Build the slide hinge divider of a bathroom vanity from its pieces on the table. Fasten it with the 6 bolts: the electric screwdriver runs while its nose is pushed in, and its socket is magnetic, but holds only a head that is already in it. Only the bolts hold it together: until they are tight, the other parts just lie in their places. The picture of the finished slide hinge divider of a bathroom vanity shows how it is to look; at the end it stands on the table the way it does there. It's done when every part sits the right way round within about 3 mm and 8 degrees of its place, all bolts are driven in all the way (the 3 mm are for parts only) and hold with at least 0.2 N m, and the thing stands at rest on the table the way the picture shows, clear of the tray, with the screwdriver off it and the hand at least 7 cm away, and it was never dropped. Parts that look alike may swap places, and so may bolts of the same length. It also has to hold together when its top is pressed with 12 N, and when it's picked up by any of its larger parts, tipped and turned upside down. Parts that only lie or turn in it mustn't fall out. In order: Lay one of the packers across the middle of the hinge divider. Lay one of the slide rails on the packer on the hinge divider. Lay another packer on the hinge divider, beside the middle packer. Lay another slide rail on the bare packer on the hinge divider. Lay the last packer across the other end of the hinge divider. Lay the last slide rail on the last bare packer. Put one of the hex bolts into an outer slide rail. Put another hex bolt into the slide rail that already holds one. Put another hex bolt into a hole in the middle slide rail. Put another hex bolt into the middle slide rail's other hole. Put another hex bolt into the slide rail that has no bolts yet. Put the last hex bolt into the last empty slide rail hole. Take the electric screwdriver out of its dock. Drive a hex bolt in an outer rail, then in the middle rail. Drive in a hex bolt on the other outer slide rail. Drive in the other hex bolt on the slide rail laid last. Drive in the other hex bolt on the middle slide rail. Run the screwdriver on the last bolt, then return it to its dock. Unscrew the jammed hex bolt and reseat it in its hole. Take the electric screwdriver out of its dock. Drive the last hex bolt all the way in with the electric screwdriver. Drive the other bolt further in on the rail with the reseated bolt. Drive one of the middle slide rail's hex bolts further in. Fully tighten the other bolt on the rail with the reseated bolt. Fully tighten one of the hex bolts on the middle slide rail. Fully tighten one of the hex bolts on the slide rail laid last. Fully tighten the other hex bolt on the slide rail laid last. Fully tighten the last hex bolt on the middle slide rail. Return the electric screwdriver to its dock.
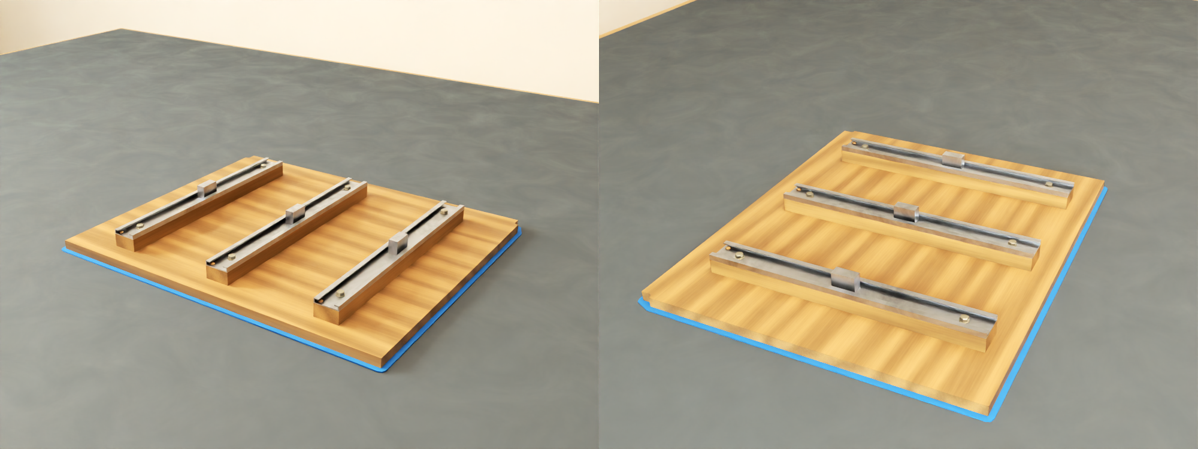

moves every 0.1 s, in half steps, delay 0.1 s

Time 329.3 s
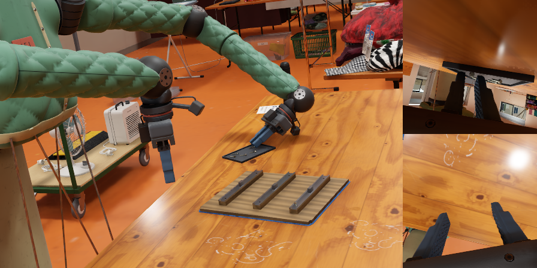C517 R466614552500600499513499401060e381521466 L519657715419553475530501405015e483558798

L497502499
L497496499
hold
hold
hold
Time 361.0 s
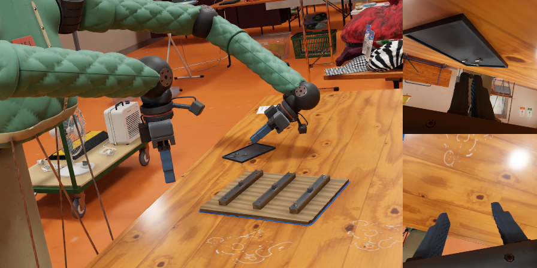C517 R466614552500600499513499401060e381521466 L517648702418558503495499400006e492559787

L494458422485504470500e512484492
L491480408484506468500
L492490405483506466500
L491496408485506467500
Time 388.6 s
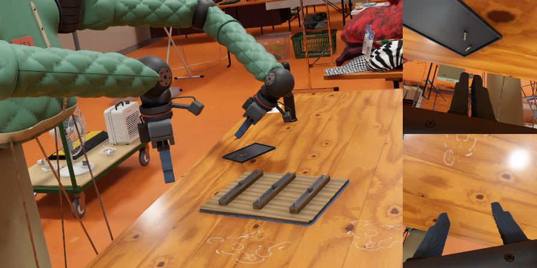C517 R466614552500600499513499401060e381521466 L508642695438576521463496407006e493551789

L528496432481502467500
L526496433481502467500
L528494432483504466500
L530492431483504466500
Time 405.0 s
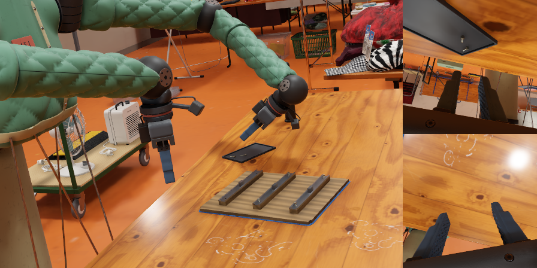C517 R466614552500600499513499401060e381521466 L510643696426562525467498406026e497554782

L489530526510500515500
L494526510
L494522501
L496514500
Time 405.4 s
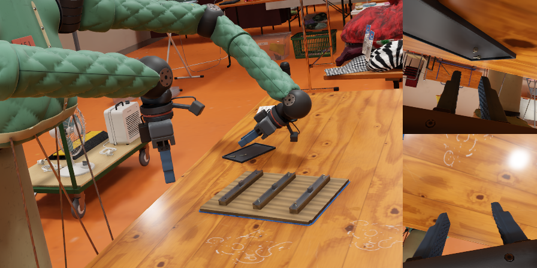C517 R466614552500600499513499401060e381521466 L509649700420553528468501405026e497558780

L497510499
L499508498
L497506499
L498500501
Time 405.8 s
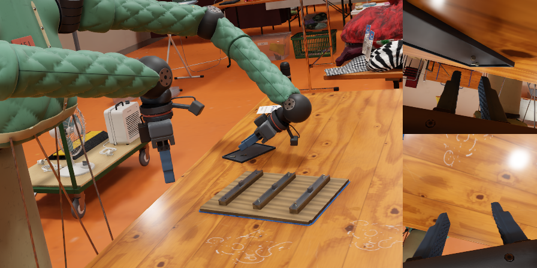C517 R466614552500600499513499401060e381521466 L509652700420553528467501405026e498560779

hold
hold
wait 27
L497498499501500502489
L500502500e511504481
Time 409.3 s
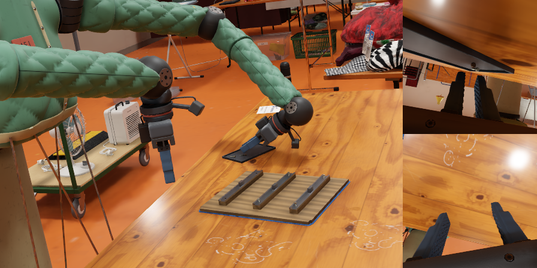C517 R466614552500600499513499401060e381521466 L510654700420553528467501405015e498560778

L497508499
L496508500
L497506499
L499504498
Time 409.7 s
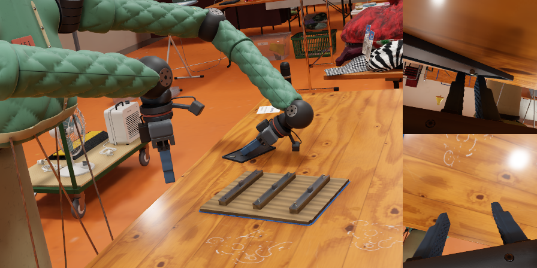C517 R466614552500600499513499401060e381521466 L509657700420553528467501405015e498562777

L499502498
L497502499
L497502499
L497502499
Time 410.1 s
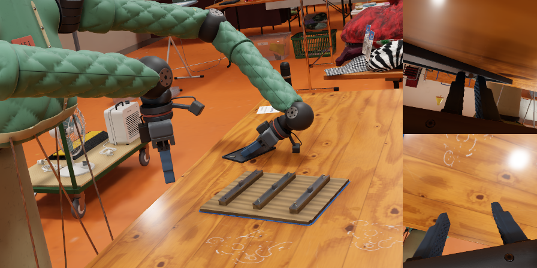C517 R466614552500600499513499401060e381521466 L509658700420553528467501405015e498562776

L498496501
hold
hold
L497498499
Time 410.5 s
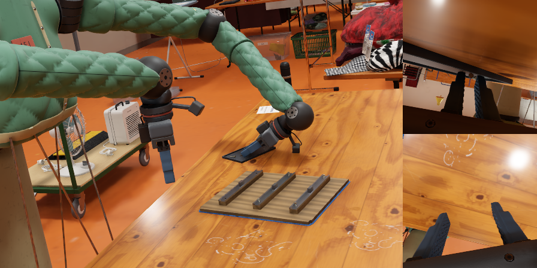C517 R466614552500600499513499401060e381521466 L509658700420553528467501405015e498562776

hold
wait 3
L500498500502500499485
hold
L497498499
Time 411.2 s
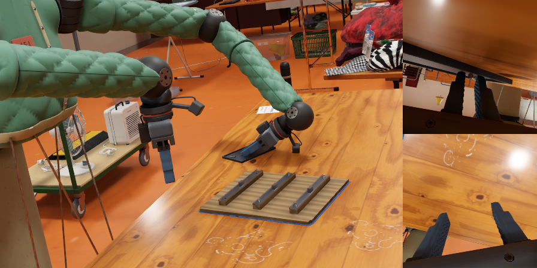C517 R466614552500600499513499401060e381521466 L510658700420553528467501405006e499562776

hold
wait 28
L498488501
L497466499499500498500
L499442494495500494500
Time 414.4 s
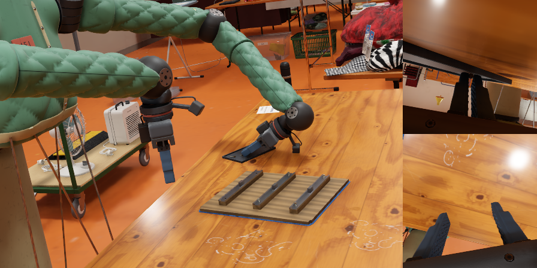C517 R466614552500600499513499401060e381521466 L509657700420553529467502405006e499562776

L496424484490500485500
L491428469486500476500
L485446445481500472500
L479470428480502470500e507484496
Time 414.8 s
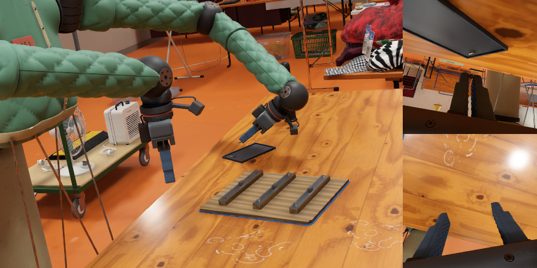C517 R466614552500600499513499401060e381521466 L509644697426563525467499406006e496555783

L477484415479502468500
L476490413481502467500
L475494412481502467500
L476492413481502467500
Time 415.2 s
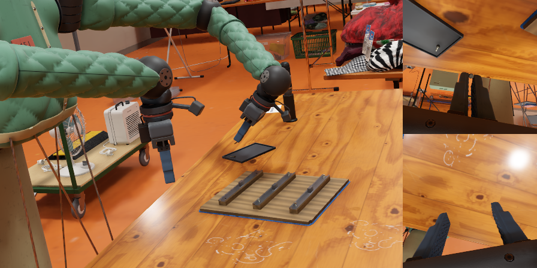C517 R466615552500600499513499401060e381521466 L504641677446583514464493407006e497553782

L478494417482502469500e519506470
L480496416481504467500
L483496414483504466500
L481494411483504466500
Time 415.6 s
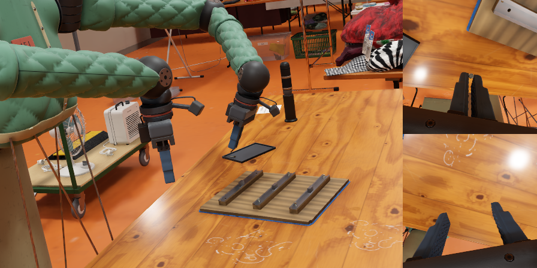C517 R466614552500600499513499401060e381521466 L501640659468595503459489409006e501554777

L481494413485504465500
L478492413485504465500e527514443
L479490414485504465500
L480488416485504465500
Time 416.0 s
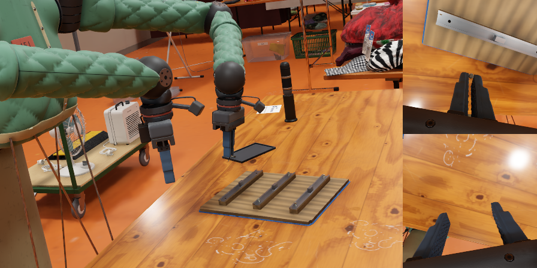C517 R466614552500600499513499401060e381521466 L498640642489599494455490411006e504556769

L480490416486504464500
L481490415486504464500e525526422
L479492414486504464500
L482504426490504467500
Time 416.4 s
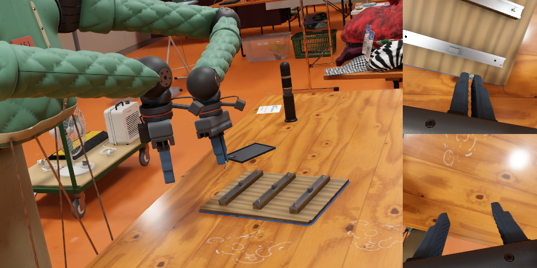C517 R466614552500600499513499401060e381521466 L494638623515598484450493414006e510561755

L484526443491504473500
L490538463493502481500e500536455
L495536487497502490500
L498528501
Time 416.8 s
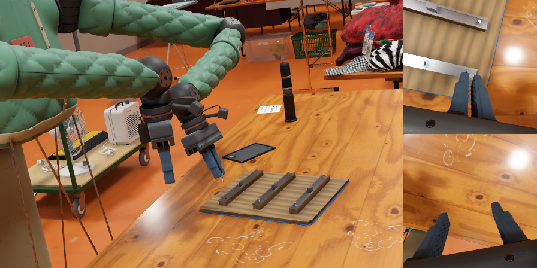C517 R466614551500600499513499401060e381520466 L492644610534591477447498415006e511569741

L500518504499500498500
L500510504
L499510503
L499508503
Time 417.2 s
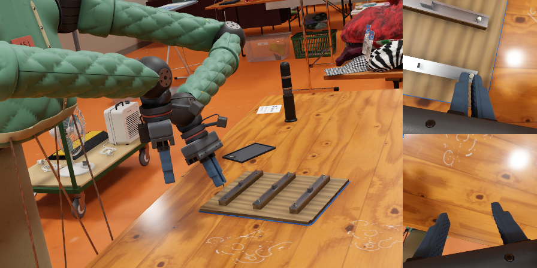C517 R466614552500600499513499401060e381520466 L492647610535591476446499416006e511571742

hold
L499498503
hold
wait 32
L497502504
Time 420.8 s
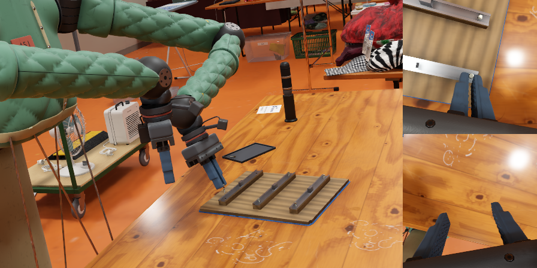C517 R466615551500600499513499401060e381520466 L492649610535591476446499416006e510572742

L499506507
L499508507
L498508505
L497510504
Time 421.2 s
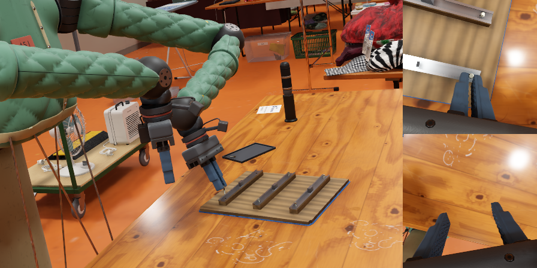C517 R466614551500600499513499401060e381520466 L492651611535591477446499416006e510573742

L499510503
L499506503
L499504503
L499504503
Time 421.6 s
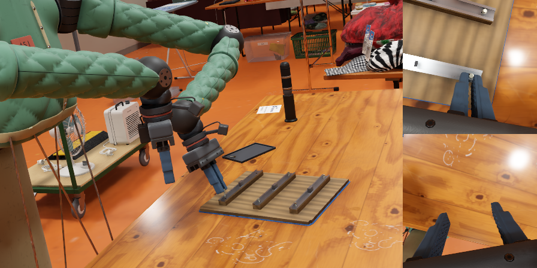C517 R466615551500600499513499401060e381520466 L492653611535591476446499416006e509574742

L499504503
L498504501e504498494
L498504501
L498502501
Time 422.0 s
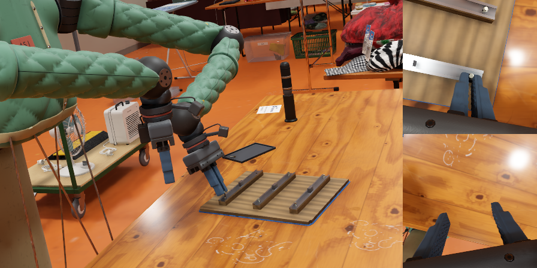C517 R466615551500600499513499401060e381521466 L492654611535591476446499416006e509574742

L499502503500500500515
L499500503500500500508
hold
hold
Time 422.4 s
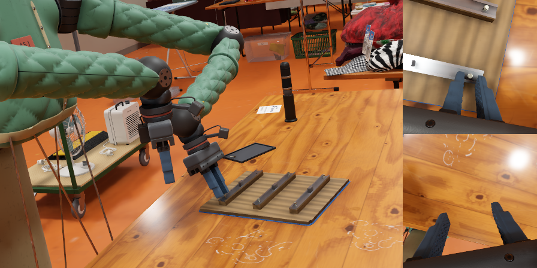C517 R466615551500600499513499401060e381521466 L492655611535591477446499416014e509574742

hold
hold
hold
hold
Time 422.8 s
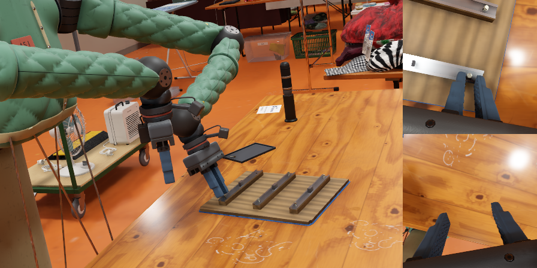C517 R466615551500600499513499401060e381521466 L492655611535591477446499416014e509574742

hold
hold
hold
hold
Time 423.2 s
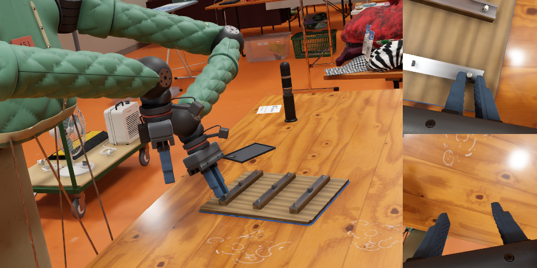C517 R466615551500600499513499401060e381521466 L492655611535591477446499416014e509574742

hold
hold
hold
hold
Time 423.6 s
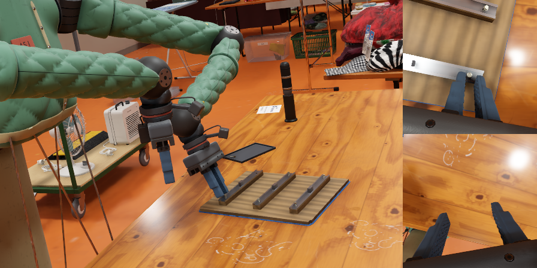C517 R466615551500600499513499401060e381521466 L492655611535591477446499416014e509574742

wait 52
L498490501
L498470501
L499454503500500500512
L499446507e511472503
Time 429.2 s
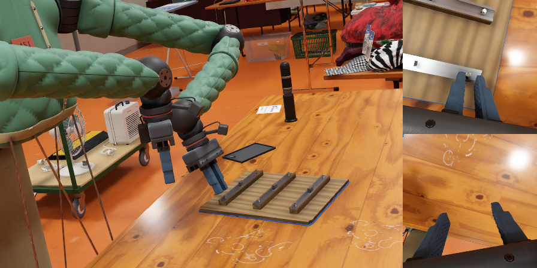C517 R466615551500600499513499401060e381521466 L492650611535591477446499416014e510572742

L501450524502500504500
L504462561505502506500
L508476595507502510500e485458584
L510490612508502512500
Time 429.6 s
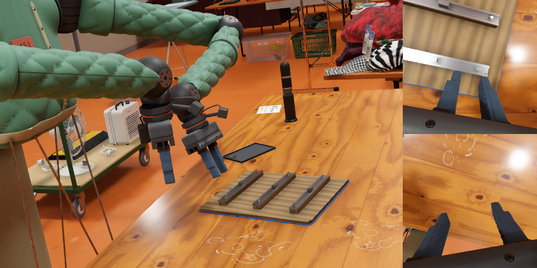C517 R466615551500600499513499401060e381521466 L492642619532592479446499416026e510567748

L512498615508504512500
L512502615510504511500e464460597
L512502611510502511500
L511502609511502512500
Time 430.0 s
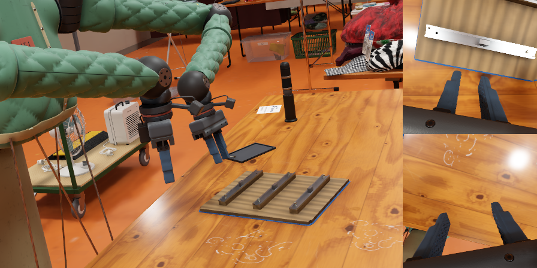C517 R466614552500600499513499401060e381521466 L495642644524596484444500417026e503558771

L509502610511504512500e452462583
L509502610510504511500
L512500611510502511500
L509500610508502512500
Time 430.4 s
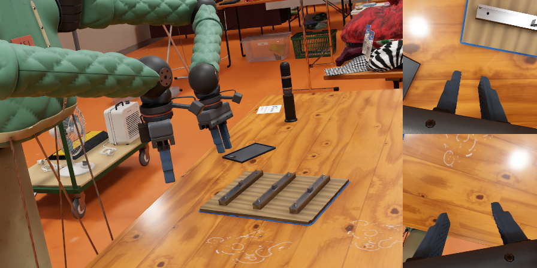C517 R466614552500600499513499401060e381521466 L497643670514599492442501419026e489548795

L509500610508502512500e446464566
L511502609510504511500
L509508597510504511500
L506522578507502510500
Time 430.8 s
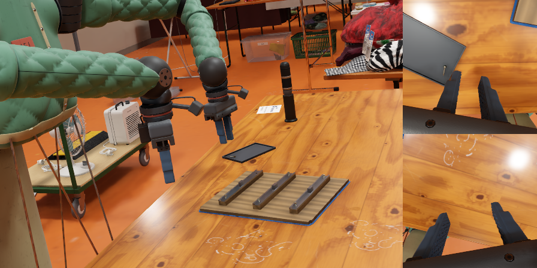C517 R466614552500600499513499401060e381521466 L500644693505600497440501420026e476541810

L505534554505500506500
L503534523504500503500
L502530508
L500520500
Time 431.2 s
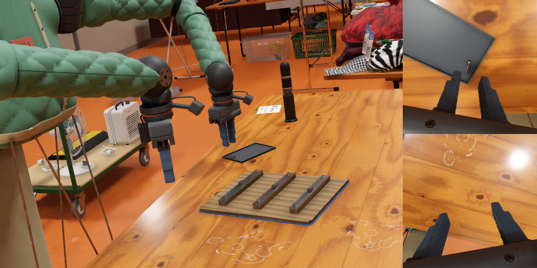C517 R466614552500600499513499401060e381521466 L501652701502600500439501421026e473542812

L499512498
L497508499
L497506499
hold
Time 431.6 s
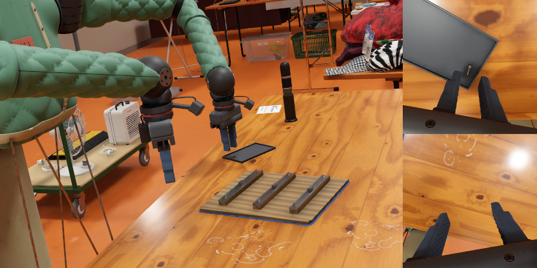C517 R466614552500600499513499401060e381521466 L501654701502600500439501420026e474542811

hold
hold
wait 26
L497498499500500500497
L500502500500500500496
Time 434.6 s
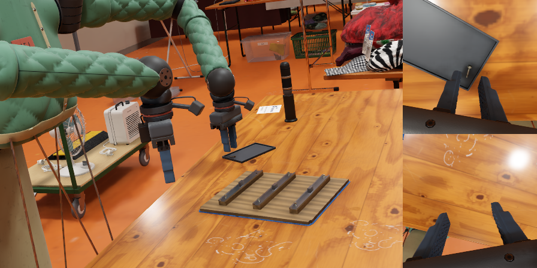C517 R466614552500600499513499401060e381521466 L501655701502600500439501420026e474543811

L500506500500500500508
L500508500500498500497
L500508500
L500508500e513502486
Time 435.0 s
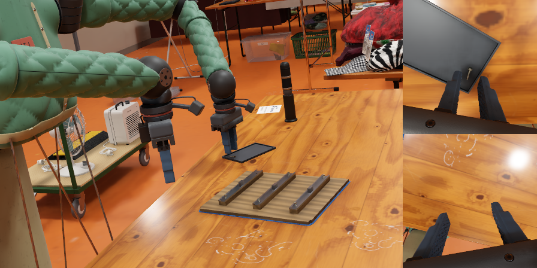C517 R466614552500600499513499401060e381521466 L501657701502600500440501420019e474544810

L500508500501500497497
L500508500
L497510499500500500500
L497506499
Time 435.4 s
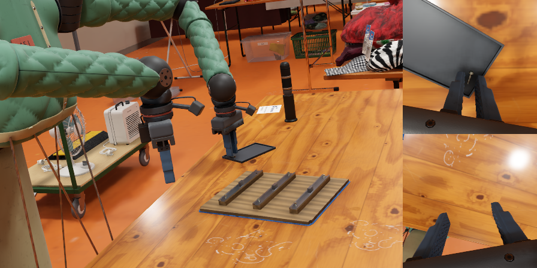C517 R466615552500600499513499401060e381521466 L502659701503600500440502420016e475543809

L497502499
hold
L497496499500500500497
L497496499500500500496
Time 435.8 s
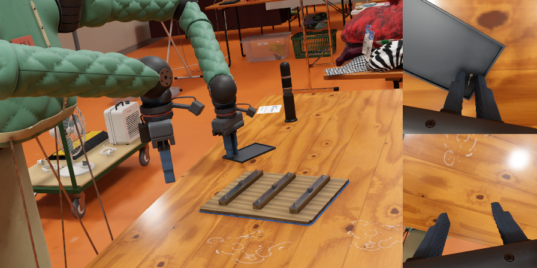C517 R466614552500600499513499401060e381521466 L502660701502600500440501420013e476544809

L497498499500500500497
hold
hold
hold
L497500499
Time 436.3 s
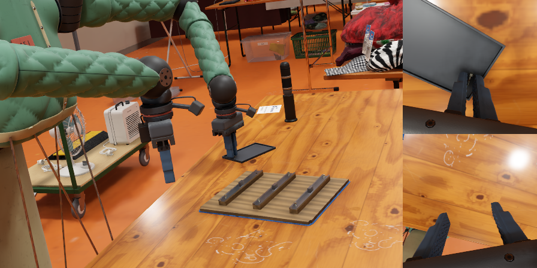C517 R466614552500600499513499401060e381521466 L502660701502600500440501420010e476544809

L497502499
L500504500
L500496500
hold
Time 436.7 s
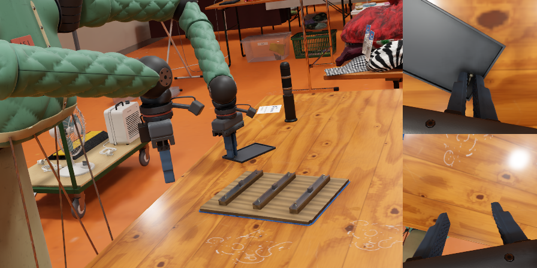C517 R466614552500600499513499401060e381521466 L502660701502600500440501420010e476544809

L497498499
hold
hold
hold
hold
